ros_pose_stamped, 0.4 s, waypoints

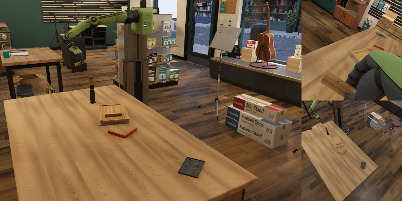R 192 -679 293, -2 19 -98, 96 29 4, 11, tips 15 33 124, 23 60 125, 6 59 126, -10 43 56. Base. Camera 2382 -1288 750, -81 48 -34, 51 86 1
pose: {position: {x: 0.1920, y: -0.6793, z: 0.2925}, orientation: {x: -0.591, y: -0.801, z: -0.070, w: 0.062}}
gripper: {position: 0.0112}
thumb: {thumb_x: 0.0145, thumb_y: 0.0335, thumb_z: 0.1244}
index: {index_x: 0.0232, index_y: 0.0599, index_z: 0.1251}
middle: {middle_x: 0.0063, middle_y: 0.0594, middle_z: 0.1258}
ring: {ring_x: -0.0103, ring_y: 0.0429, ring_z: 0.0556}
base: {forward: 0.0000, left: 0.0000, turn_left: 0.000}

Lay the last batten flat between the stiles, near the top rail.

pose: {position: {x: 0.1945, y: -0.6792, z: 0.2922}, orientation: {x: -0.592, y: -0.801, z: -0.069, w: 0.062}}
gripper: {position: 0.0000}
thumb: {thumb_x: 0.0152, thumb_y: 0.0465, thumb_z: 0.1204}
index: {index_x: 0.0225, index_y: 0.0547, index_z: 0.1235}
middle: {middle_x: 0.0060, middle_y: 0.0521, middle_z: 0.1227}
ring: {ring_x: -0.0102, ring_y: 0.0420, ring_z: 0.0563}
base: {forward: 0.0532, left: 0.0000, turn_left: 0.000}
